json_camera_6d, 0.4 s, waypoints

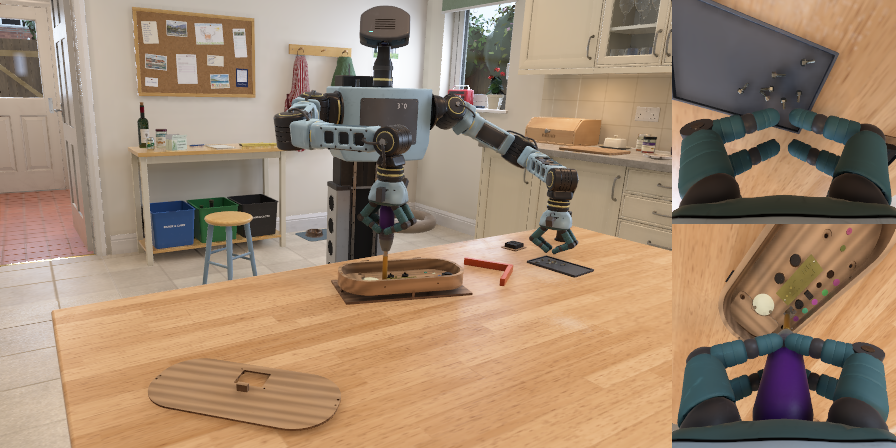R 115 29 1200, -4 96 28, 86 18 -48, 1, tips 19 -9 107, 19 9 106, -19 11 107, -19 -11 107. L 629 90 1524, -4 97 23, -81 -17 57, 7, tips 19 12 109, 19 -12 109, -19 -12 109, -19 12 109. Base. Camera 1228, 2 -97 -25
{"right": {"position": [0.115, 0.029, 1.200], "rotation": [0.510, -0.223, 0.831, 0.859, 0.177, -0.480], "gripper": 0.001, "thumb": [0.019, -0.009, 0.107], "index": [0.019, 0.009, 0.106], "middle": [-0.019, 0.011, 0.107], "ring": [-0.019, -0.011, 0.107]}, "left": {"position": [0.629, 0.090, 1.524], "rotation": [-0.590, 0.161, -0.791, -0.806, -0.166, 0.568], "gripper": 0.007, "thumb": [0.019, 0.012, 0.109], "index": [0.019, -0.012, 0.109], "middle": [-0.019, -0.012, 0.109], "ring": [-0.019, 0.012, 0.109]}, "base": [0.000, 0.000, 0.000]}

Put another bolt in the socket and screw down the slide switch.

{"right": {"position": [0.113, 0.030, 1.203], "rotation": [0.510, -0.222, 0.831, 0.859, 0.176, -0.480], "gripper": 0.000, "thumb": [0.019, -0.001, 0.101], "index": [0.019, -0.002, 0.097], "middle": [-0.019, -0.002, 0.096], "ring": [-0.018, 0.002, 0.096]}, "left": {"position": [0.629, 0.090, 1.524], "rotation": [-0.590, 0.161, -0.791, -0.806, -0.166, 0.568], "gripper": 0.007, "thumb": [0.019, 0.012, 0.109], "index": [0.019, -0.012, 0.109], "middle": [-0.019, -0.012, 0.109], "ring": [-0.019, 0.012, 0.109]}, "base": [0.000, 0.000, 0.000]}
